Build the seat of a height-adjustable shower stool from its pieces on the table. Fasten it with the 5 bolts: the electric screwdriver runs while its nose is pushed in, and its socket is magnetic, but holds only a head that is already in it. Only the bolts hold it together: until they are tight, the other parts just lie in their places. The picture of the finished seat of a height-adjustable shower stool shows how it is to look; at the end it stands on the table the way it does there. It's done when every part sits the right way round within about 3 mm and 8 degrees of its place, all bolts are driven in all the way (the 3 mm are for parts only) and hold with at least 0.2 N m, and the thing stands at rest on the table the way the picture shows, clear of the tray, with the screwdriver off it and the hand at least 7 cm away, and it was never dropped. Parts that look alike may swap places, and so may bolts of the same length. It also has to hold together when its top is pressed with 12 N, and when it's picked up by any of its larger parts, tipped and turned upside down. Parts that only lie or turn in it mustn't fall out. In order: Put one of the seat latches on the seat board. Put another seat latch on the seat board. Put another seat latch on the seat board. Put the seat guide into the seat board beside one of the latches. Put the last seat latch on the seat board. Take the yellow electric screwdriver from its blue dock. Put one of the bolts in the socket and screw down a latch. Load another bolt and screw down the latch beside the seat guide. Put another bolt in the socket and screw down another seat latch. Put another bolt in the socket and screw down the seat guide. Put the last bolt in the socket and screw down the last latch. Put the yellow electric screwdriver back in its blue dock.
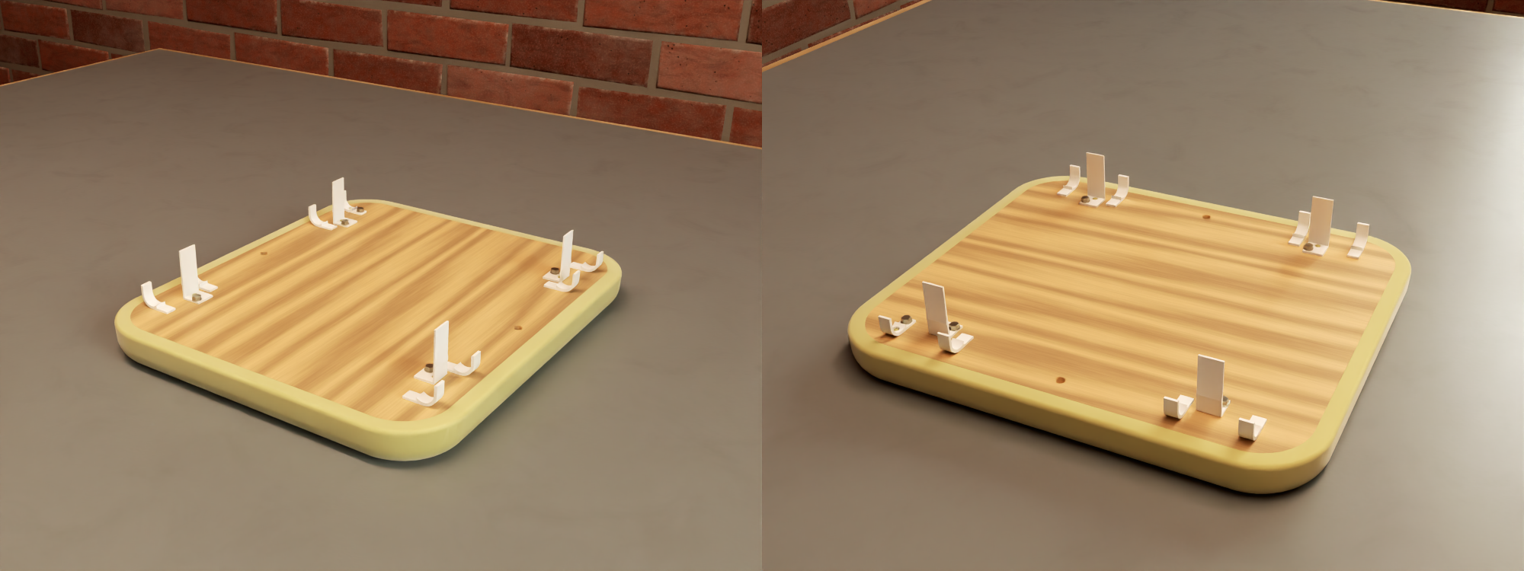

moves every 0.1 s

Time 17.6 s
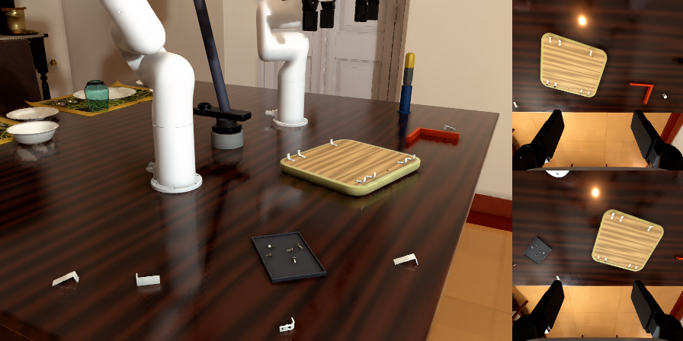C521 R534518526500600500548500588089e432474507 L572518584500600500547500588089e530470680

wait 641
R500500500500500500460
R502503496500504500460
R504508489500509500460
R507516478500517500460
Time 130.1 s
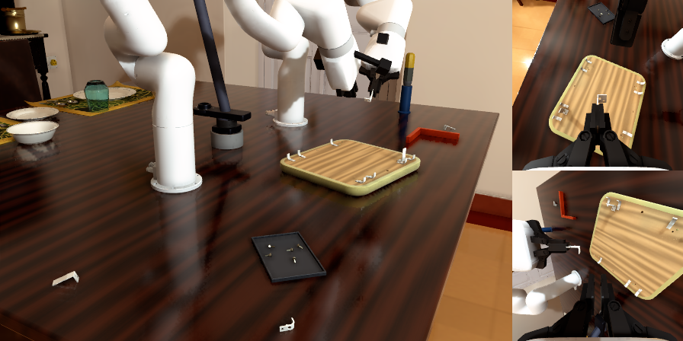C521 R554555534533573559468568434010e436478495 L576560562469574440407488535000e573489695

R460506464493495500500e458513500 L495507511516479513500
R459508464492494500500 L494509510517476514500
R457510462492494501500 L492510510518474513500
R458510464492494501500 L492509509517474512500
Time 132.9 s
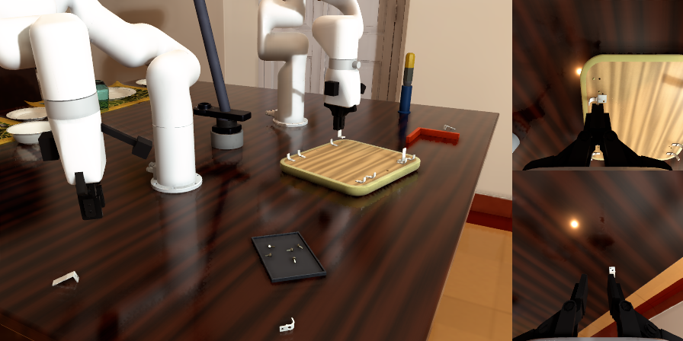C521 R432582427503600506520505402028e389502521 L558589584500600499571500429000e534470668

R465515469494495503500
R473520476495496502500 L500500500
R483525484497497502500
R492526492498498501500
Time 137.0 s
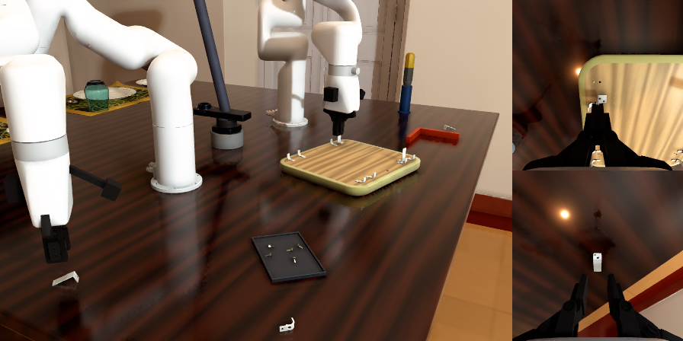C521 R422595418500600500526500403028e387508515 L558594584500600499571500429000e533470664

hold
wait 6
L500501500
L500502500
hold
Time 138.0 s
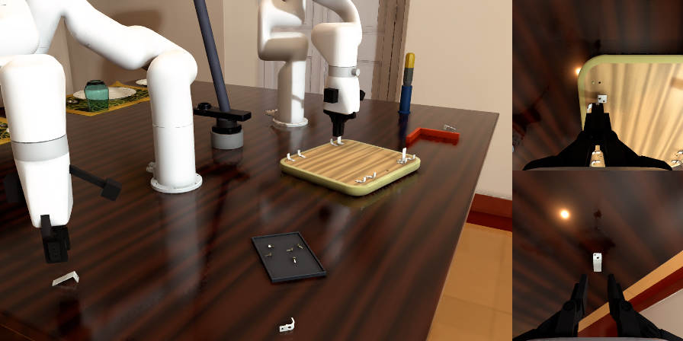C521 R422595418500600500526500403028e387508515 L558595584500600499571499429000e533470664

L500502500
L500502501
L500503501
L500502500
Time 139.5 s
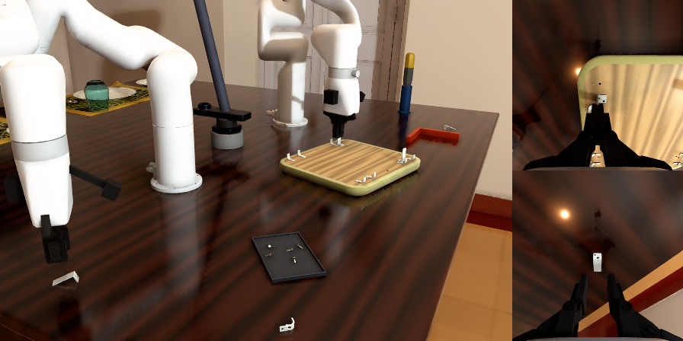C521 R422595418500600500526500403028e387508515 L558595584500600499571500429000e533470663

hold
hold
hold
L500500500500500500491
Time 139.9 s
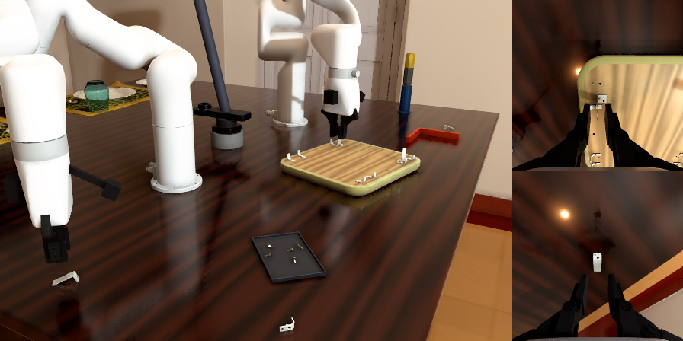C521 R422595418500600500526500403028e387508515 L558595584500600499571500429020e533470663

hold
hold
hold
hold
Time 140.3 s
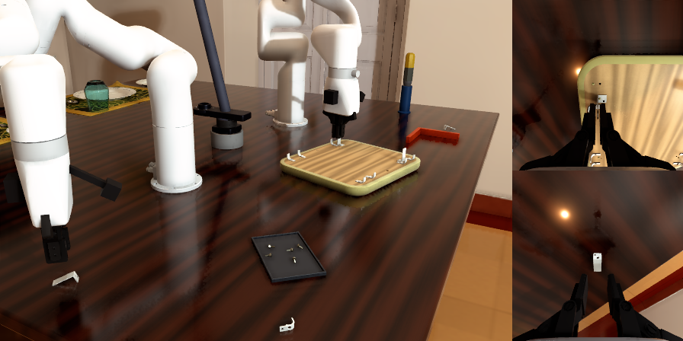C521 R422595418500600500526500403028e387508515 L558595584500600499571500429006e533470663

hold
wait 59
R501501500 L500498500500500500508
R504504501 L500494500
R507509502 L500486500
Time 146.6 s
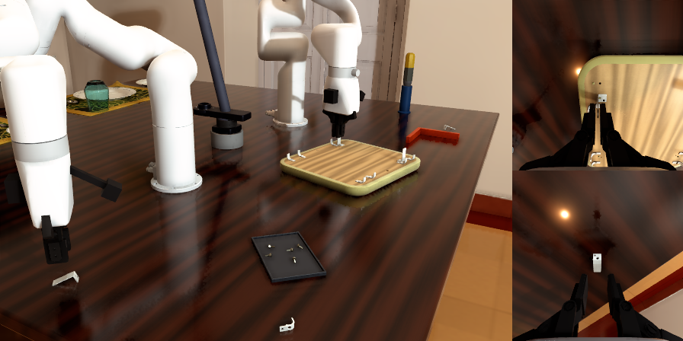C521 R422595418500600500526500403028e387508515 L558594584500600499571500429006e533470664

R511514503 L500476500
R513516503 L500469499
R512515503 L500471499
R507514502 L500478500
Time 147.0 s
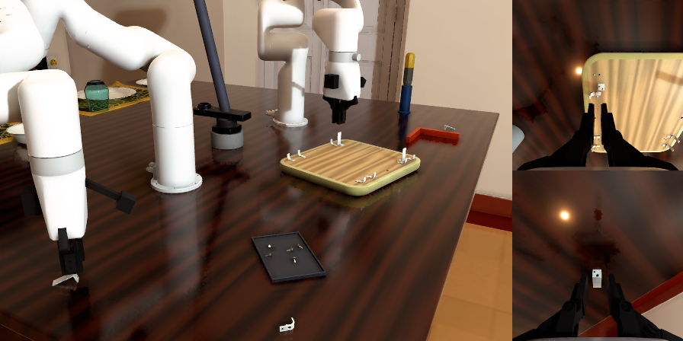C521 R427602419500600500526500403028e386509512 L558583584500600499571499429014e533470673

R504512502 L500489500
R501509501 L500497500
R499506500
R500504500
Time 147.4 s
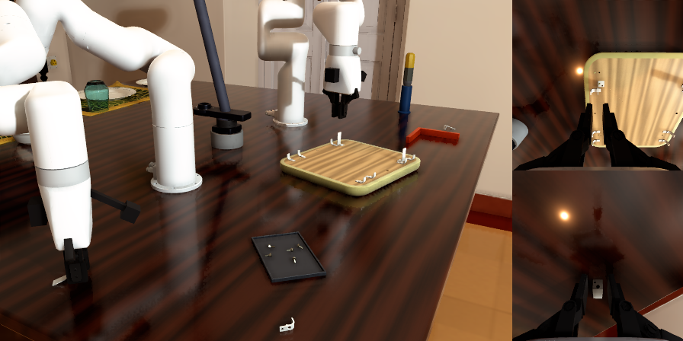C521 R428606420500600500526500403028e386510511 L558581584500600499571500429014e533470675

hold
hold
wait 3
R500500500500500500472
hold
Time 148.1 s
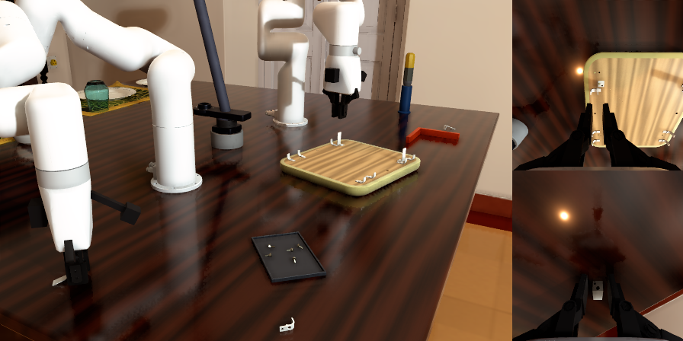C521 R428606420500600500526499403027e386510511 L558581584500600499571500429014e533470674

hold
hold
hold
hold
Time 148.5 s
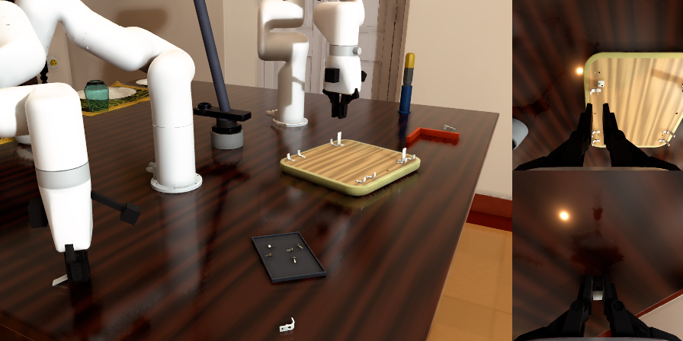C521 R428606420500600500526500403014e386510511 L558581584500600499571500429014e533470674

hold
hold
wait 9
R500497500 L500499500499501501500
R500491500 L501498499498503501500
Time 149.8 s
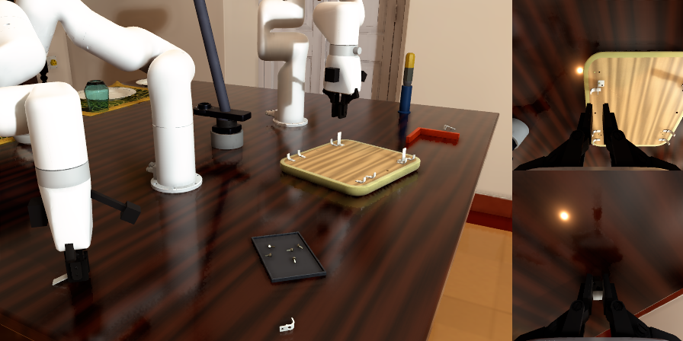C521 R428605420500600499526499403014e386510511 L558580584499600498570499429014e533470675

R502483501500501500500 L503496498497505502500
R506476505502503500500 L504493497495508502500
R514473512503506499500 L506491496493510503500
R524478521505511498500e505490509 L506490495491512503500
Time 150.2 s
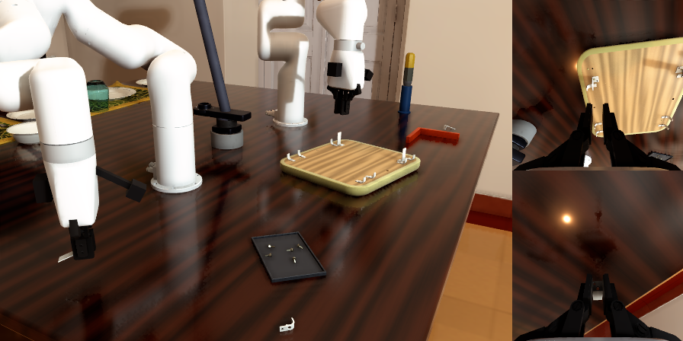C521 R432596423501600502519502402014e388506514 L560577583495599491561495421014e534470678

R533485530507515498500 L508490495491512503500
R538489535508517498500 L507490495491512503500
R540491537508518498500 L507491496491512503500
R541492539509520498500e505492506 L506490496490512502500
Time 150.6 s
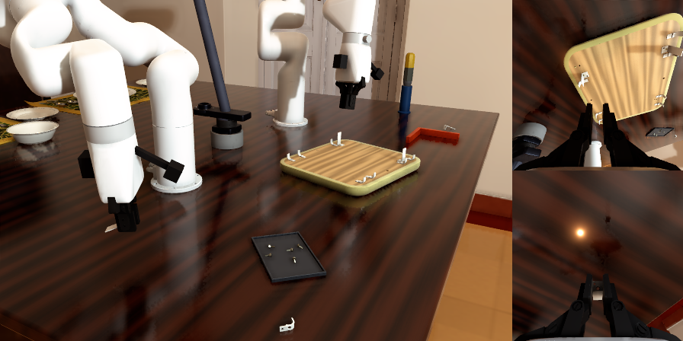C521 R448591438505599511494512401014e391501518 L563573581489597479546486412014e535471683

R542491538509520499500 L506490495490512502500
R543492537509519499500 L507489495490511502500
R543492535509518499500e505493498 L507489496490511501500e510504512
R543492536510519499500 L507489496490511500500
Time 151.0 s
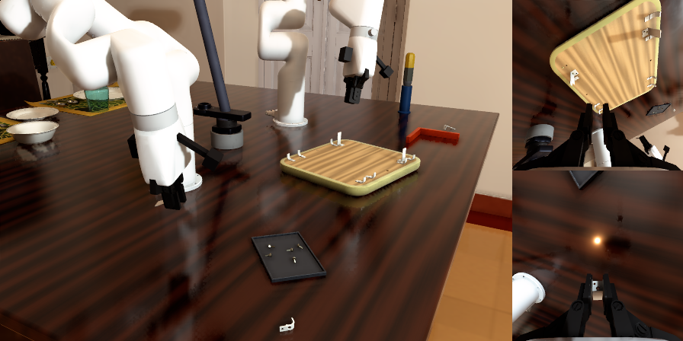C521 R466587454511597522467524409014e393497519 L566568579483593467531473409014e538472688

R544491535511519500500 L507490496490511500500
R545491534511519501500e508492490 L507489495489511500500
R544492532510518501500 L507490495489511500500
R544492532510518501500 L506490495489511500500
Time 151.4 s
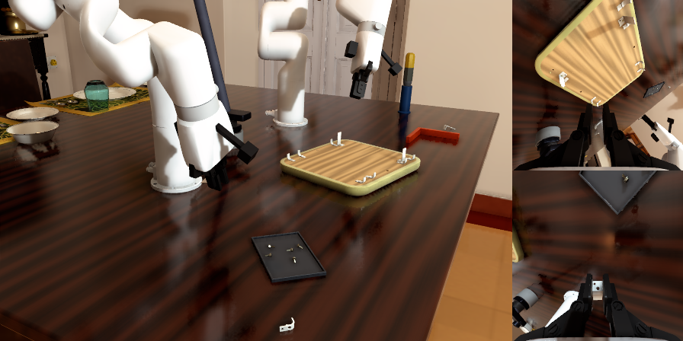C521 R484584468516593532443535426014e397494515 L569564577477587456515459410014e542474692

R544492532511518502500e510493485 L507490496489510499500
R544491533511517503500 L507489496488510499500
R542491536511517503500 L507490496488510499500
R539491538511517503500 L507490495489509498500
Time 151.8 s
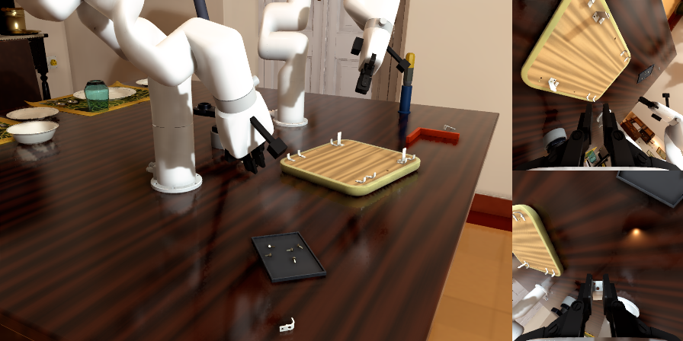C521 R502580483520589542425541449014e403490509 L572560575471579446502444417014e548477697

R537491541512517503500e508497490 L507489495488509498500
R536491543512516504500 L506489495488509498500
R536491542512516504500 L507490496488509497500
R537491541512516505500e515494484 L506489496488509497500
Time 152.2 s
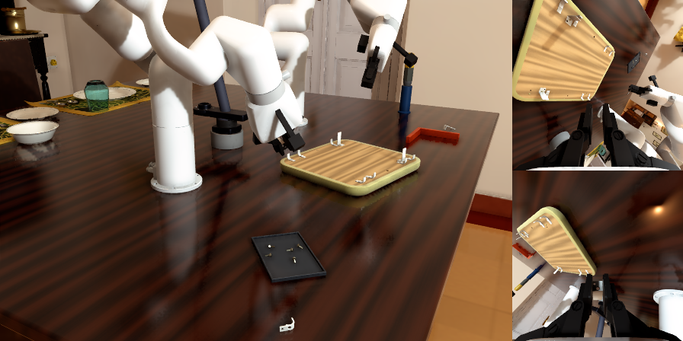C521 R517577501525583551412541475014e408487504 L575555573466570437488431429014e554481702

R538491537512517505500 L507490496488508497500
R540491538513516505500 L507489495487508496500e520518514
R542491538513515506500 L506490495487508496500
R544491538513515506500 L505492495489506497500
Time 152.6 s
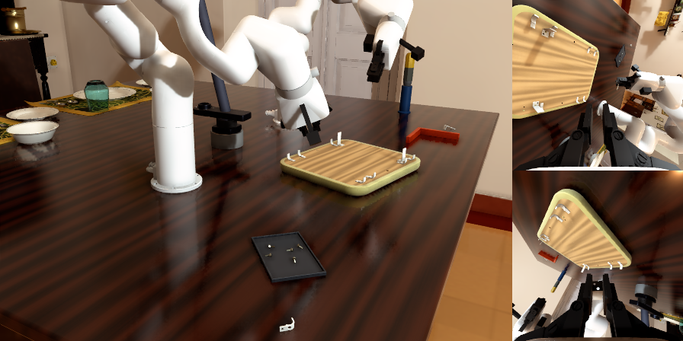C521 R534573517529575559406534503014e419483497 L577551571462560430477420444014e562488707

R543491537513515506500e538492482 L502496494492505498500
R543491537514515507500 L499501492495503499500
R542491536514514507500 L497504490497501499500
R541491536514513508500e543496490 L494507489
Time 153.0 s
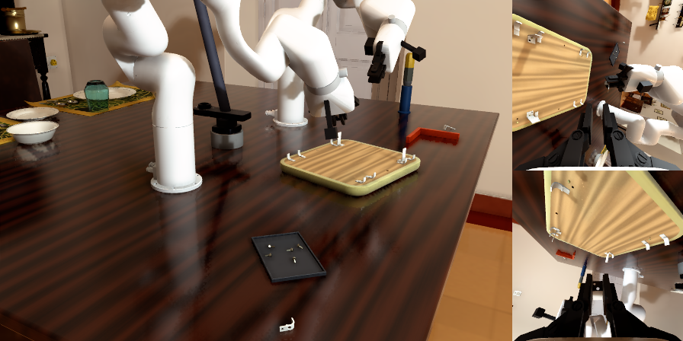C521 R551570533533566567406519528014e437479491 L577552568461556427473417451014e567491707

R541491535513513508500 L494508490
R540491533512512508500 L493509490
R534492529511511507500e535502496 L495507492
R525494519508508504500 L497504494
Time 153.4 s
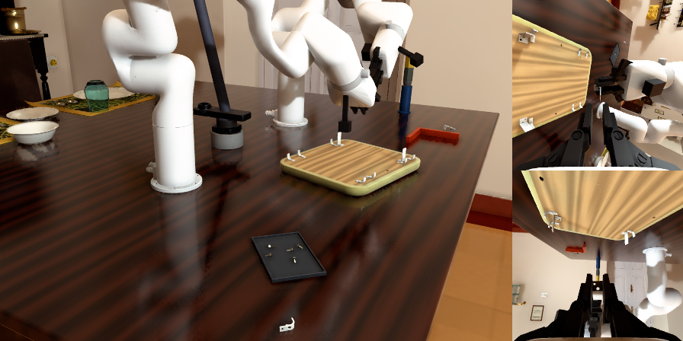C521 R566566546537559572410502544014e454478490 L575555564461556427473417450014e570491703

R516496512505505502500 L499503496
L499501498
hold
hold
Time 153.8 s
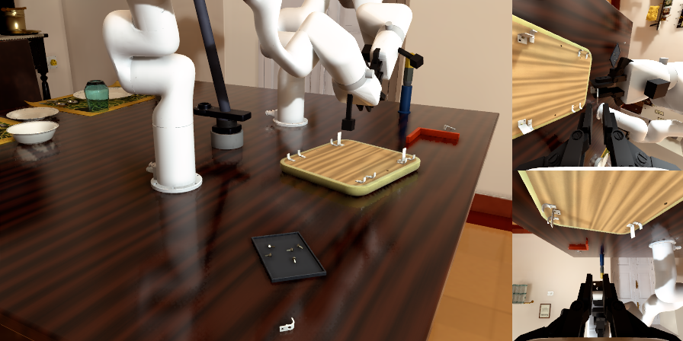C521 R568566548538557573412500547014e458479489 L574555563461556427473417450014e571491702

R500500500
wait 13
L499501498
L498503496
L496506494499501500500
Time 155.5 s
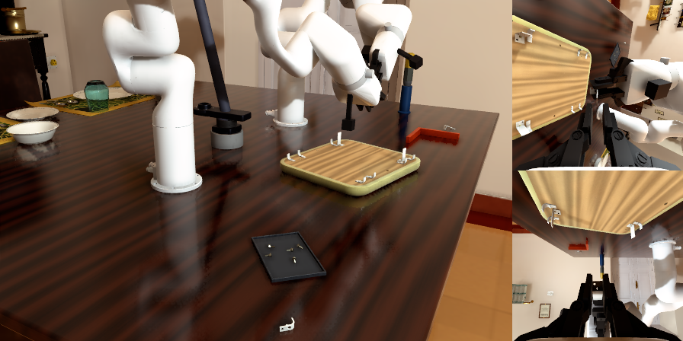C521 R568566548538557573412500547014e458479489 L574556562461556427473417450014e571491701

L495508491
L494508491
L494506492
L497505495
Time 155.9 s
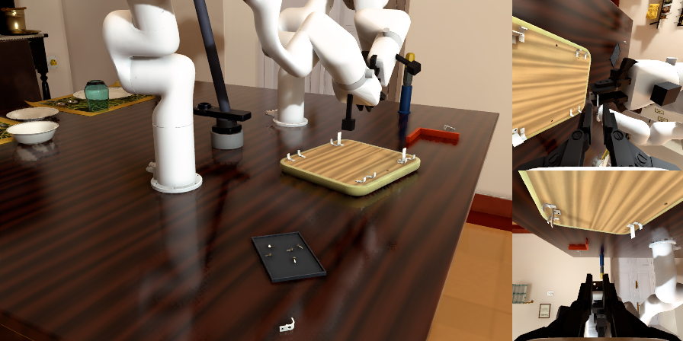C521 R568566548538557573412500547014e458479489 L571559558460556427473417451014e575492697

L497504496
hold
hold
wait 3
L500500499
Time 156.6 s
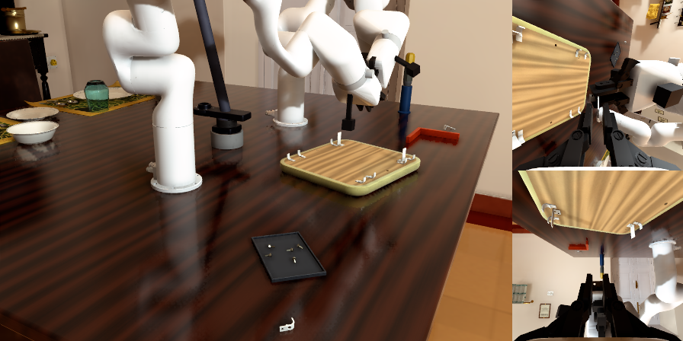C521 R568566548538557573412500547014e458479489 L571560558460556427473417451014e576492696

L500500499500500500486
hold
hold
hold
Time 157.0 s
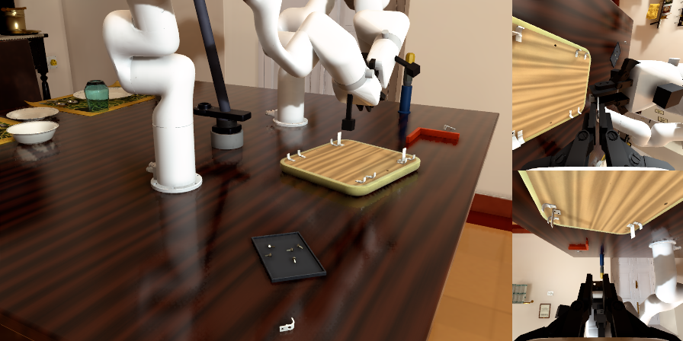C521 R568566548538557573412500547014e458479489 L571560558460556427473417451001e576492695

hold
hold
hold
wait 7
R500500500500501500518
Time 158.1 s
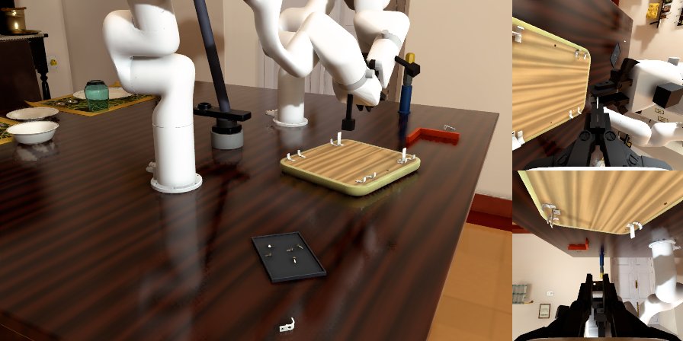C521 R568566548538557573412500547014e458479489 L571560558460556427473417452000e576492696

hold
hold
hold
hold
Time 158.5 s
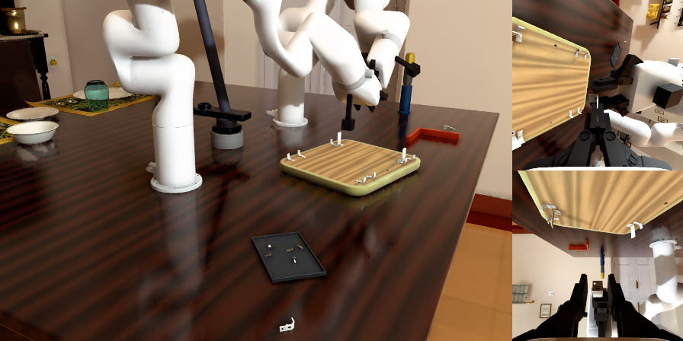C521 R569566548539557572412500547033e458479489 L571560558460556427473417451000e576492696

hold
hold
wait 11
R500499499
R498497496 L500500501
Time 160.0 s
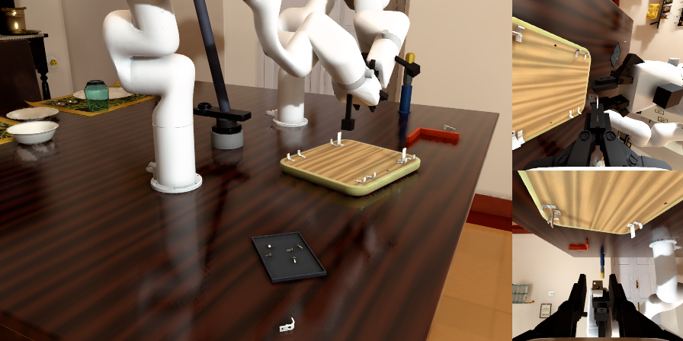C521 R568565548539557572412500547032e458479489 L571560558460556427473417451000e576492696

R496493491 L501499501
R492489486 L501498502
R489486480500499500500 L501497504500501498500
R486484472498498499500 L500497506500502496500
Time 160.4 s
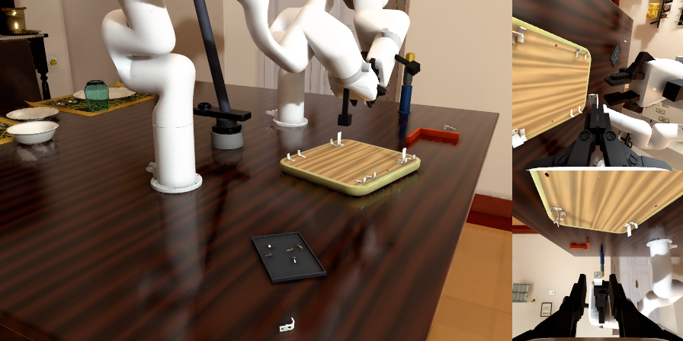C521 R565561541539558572412500547032e451478490 L571559559461556427471417452000e575491697

R484486465496496497478 L497499506501505492500
R482492459492492494500 L490503504502511484500
R480500454488489492500e478503500 L483507502502516478500
R481504452486487491500 L478511499503519475500
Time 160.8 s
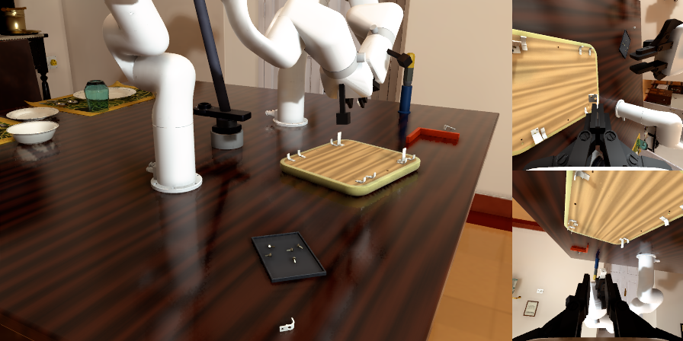C521 R557558524536563568408515536016e439479491 L567561560464567435444429457000e569486695

R481508449485485490500 L476513497504521474500
R481510448484484490500e490503499 L473514496504524474500
R480511448483483491500 L475514497505525475500
R481510449484483491500 L476513497506525477500
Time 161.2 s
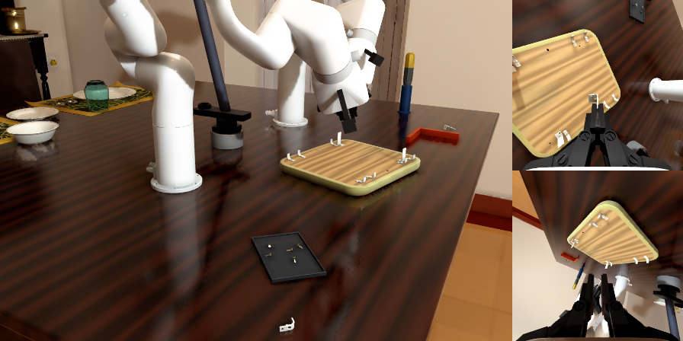C521 R549562502532573560406534508010e434480491 L556567559473583452411459480000e561478684

R481510448484483492500e496503497 L474513497506527478500
R480510447484482492500 L474514498507528479500
R480510450485481493500 L475514498508528481500
R480511450485481494500 L475513497509529483500e478493469
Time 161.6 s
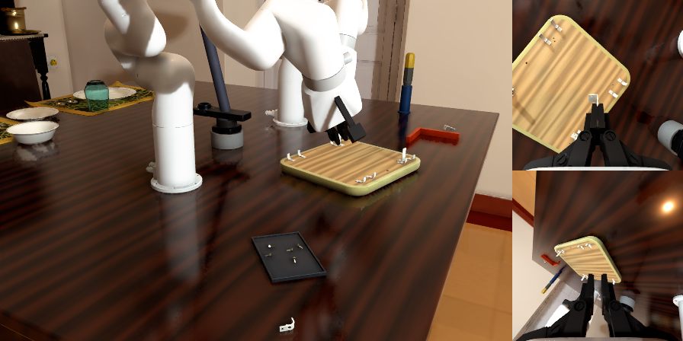C521 R541567480526582551413543476010e432481490 L545573558483594471402488517000e552473672

R482510453486482494500 L476512498510528485500
R485508460488484496500e499506491 L480510498509525488500
R486507462490486497500 L481510498508522490500e465496475
R487507465490486497500 L483508498507520492500e477499479
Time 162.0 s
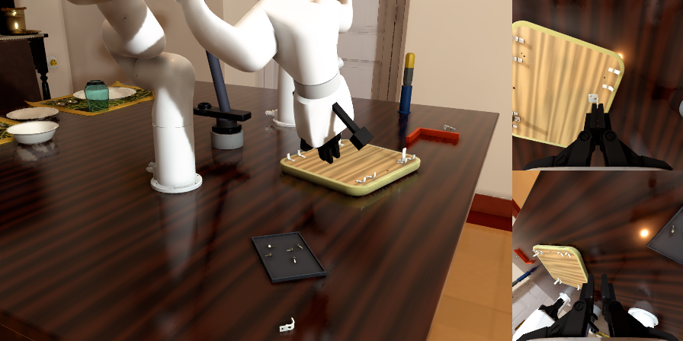C521 R534570463522588542425542450010e431484486 L537578557492599489413499549000e540471660

R485508462490485497500 L482509497507520493500e508505479
R485508460489483497500 L486514497508519493500
R483508455488481497500 L488522500507515494500e536514475
R481508451488480497500 L491524500504510496500
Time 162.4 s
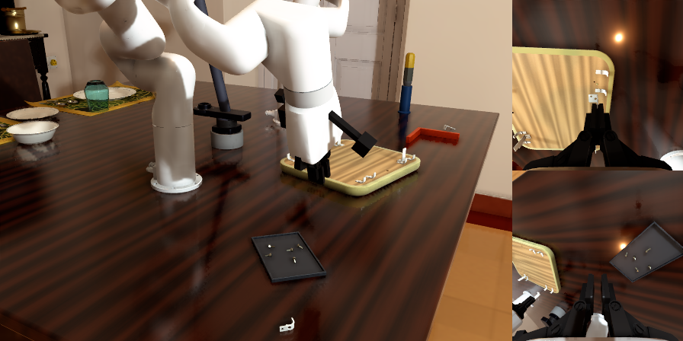C521 R528573445517593532443536426010e431487482 L531584556499600500428500569000e548475650

R481509450488479498500 L496520500e521512485
R480510448488478499500 L498515499
R482509451489478499500 L500507499
R481509450489479500500 L499503500
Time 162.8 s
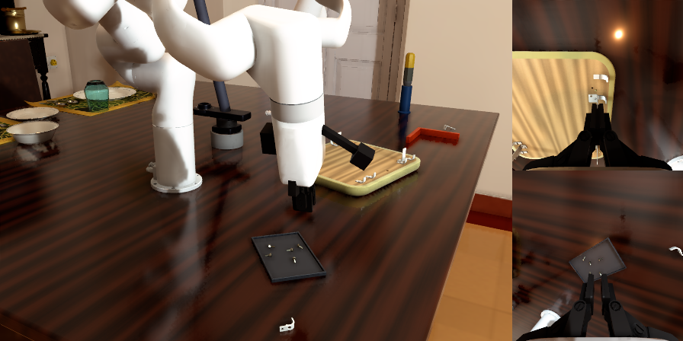C521 R519577423510597521471523407010e431492476 L530589556500600501429500571000e554478646

R481510450489478501500
R482509451489478501500
R481510450490478502500
R481510450490478502500
